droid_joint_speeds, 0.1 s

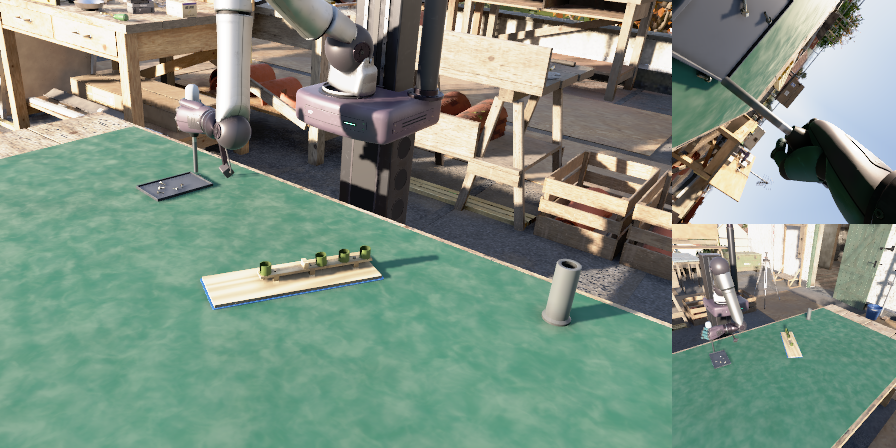R joints 19 55 15 116 93 -98 -101, 313 -250 141, -79 -61 -3, 62 -79 -7, 0, tips 35 64 102, 20 38 68, 6 36 68, -9 32 64, -22 30 61. Torso joints 655. Base. Camera 1290 919 604, -71 -54 -44, -62 78 5

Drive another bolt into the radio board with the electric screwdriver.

[0.02, -0.01, 0.01, 0.00, 0.00, 0.02, -0.01, 1.00, 0.000, 0.000, 0.000, 0.000, 0.000, 0.000, 0.000, 0.000, 0.000, 0.000, 0.000, 0.000, 0.000, 0.000, 0.000, -0.001, 0.000, 0.000, 0.00]
